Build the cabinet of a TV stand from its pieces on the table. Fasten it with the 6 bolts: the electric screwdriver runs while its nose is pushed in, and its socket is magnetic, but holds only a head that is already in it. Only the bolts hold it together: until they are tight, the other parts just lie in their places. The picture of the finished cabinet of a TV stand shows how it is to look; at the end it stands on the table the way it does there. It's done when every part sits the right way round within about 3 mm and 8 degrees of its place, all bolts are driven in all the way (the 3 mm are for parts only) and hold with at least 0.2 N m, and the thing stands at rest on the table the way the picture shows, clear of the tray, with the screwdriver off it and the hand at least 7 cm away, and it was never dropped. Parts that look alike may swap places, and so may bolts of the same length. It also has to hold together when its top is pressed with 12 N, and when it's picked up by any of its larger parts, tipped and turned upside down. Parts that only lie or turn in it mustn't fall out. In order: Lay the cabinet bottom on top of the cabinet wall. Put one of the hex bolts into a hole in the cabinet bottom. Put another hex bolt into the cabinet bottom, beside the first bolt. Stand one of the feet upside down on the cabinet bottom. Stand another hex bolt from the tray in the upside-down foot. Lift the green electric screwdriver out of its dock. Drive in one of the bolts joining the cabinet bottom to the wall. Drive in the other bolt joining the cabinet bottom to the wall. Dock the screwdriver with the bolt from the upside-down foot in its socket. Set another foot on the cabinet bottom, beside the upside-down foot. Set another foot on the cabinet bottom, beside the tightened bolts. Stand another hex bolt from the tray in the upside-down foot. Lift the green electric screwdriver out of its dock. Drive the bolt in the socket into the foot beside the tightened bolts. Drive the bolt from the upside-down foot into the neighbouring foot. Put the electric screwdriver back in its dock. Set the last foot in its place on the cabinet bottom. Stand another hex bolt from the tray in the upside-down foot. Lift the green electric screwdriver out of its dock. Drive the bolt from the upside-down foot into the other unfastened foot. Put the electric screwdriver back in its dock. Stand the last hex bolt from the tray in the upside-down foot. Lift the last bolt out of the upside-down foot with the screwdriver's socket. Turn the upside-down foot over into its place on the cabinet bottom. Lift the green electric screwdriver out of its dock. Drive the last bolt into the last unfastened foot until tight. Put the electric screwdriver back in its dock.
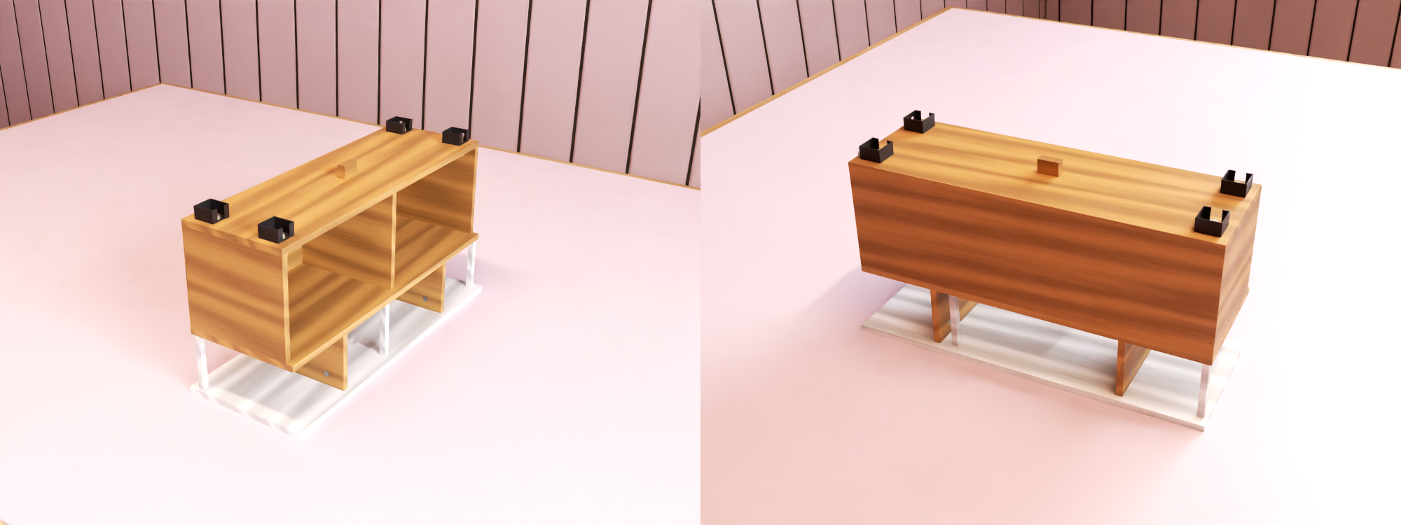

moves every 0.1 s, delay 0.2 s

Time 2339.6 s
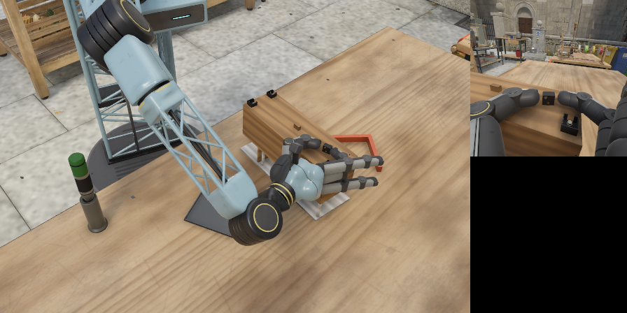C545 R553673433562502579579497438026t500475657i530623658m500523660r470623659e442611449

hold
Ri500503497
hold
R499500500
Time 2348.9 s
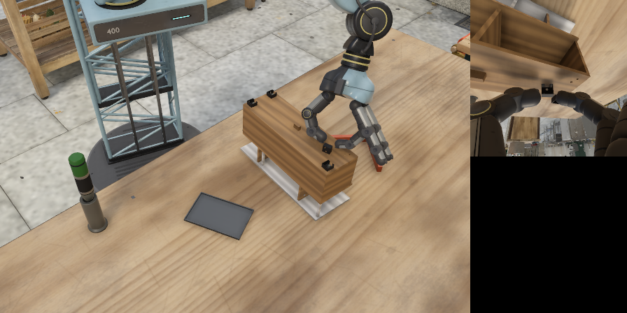C545 R556673435477586455583494445021t500476658i530625657m500521660r470625657e492543512

hold
hold
hold
hold
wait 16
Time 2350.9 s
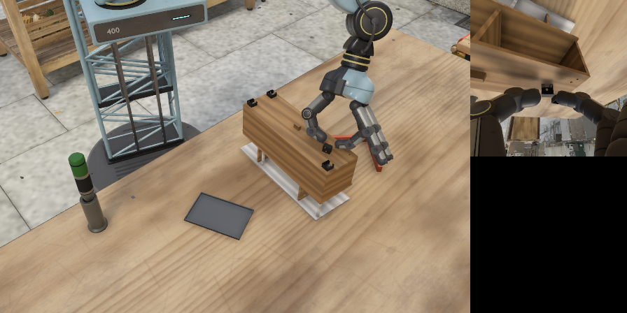C545 R556673435477586455583494445021t500476658i530625657m500521660r470625657e492543512

hold
hold
hold
hold
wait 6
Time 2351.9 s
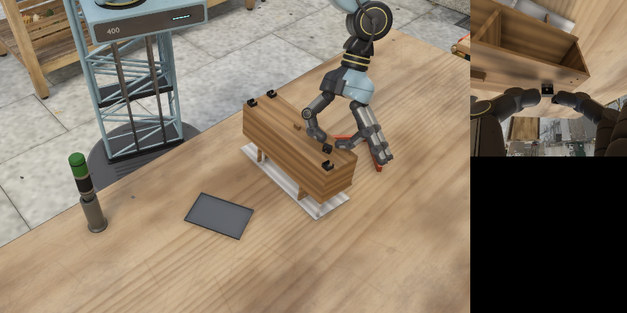C545 R556673435477586455583494445021t500476658i530625657m500521660r470625657e492543512

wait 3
R500500500500501500500
R500500500500502500500
R499502500
R498504499
R498505499
